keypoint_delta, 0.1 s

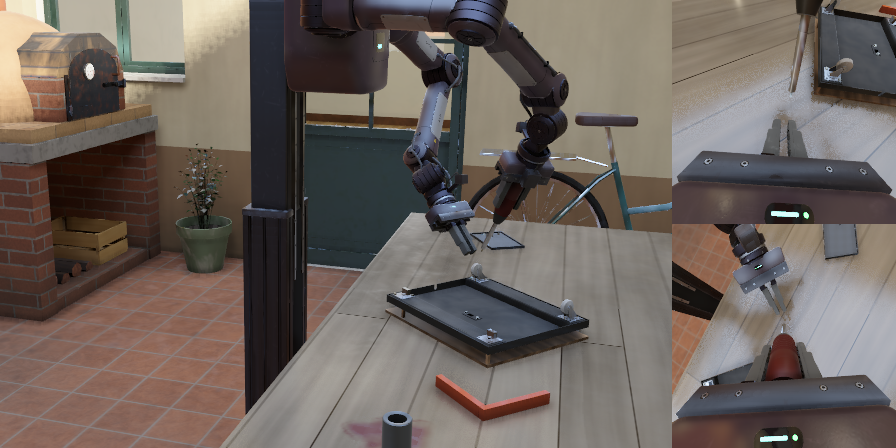R 384 405 1712, -25 88 41, 95 14 28, 35. L 323 545 1816, 42 69 -60, -81 -1 -58, 9. Base. Camera 1367, 0 26 97, 100 -1 0

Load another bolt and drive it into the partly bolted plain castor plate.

R507486462545511507480501482 L499495521513501508512506521 B500500500
